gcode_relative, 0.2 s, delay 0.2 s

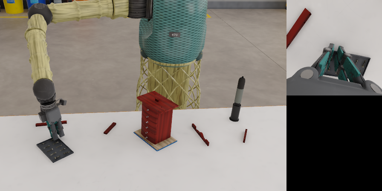R 730 -514 33, -8 9 -99, 75 66 0, 13. Base. Camera 1823 -93 854, -87 -4 -49, -6 100 3

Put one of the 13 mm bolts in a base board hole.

G91 G1 X-0.6 Y0.5 Z-1.7
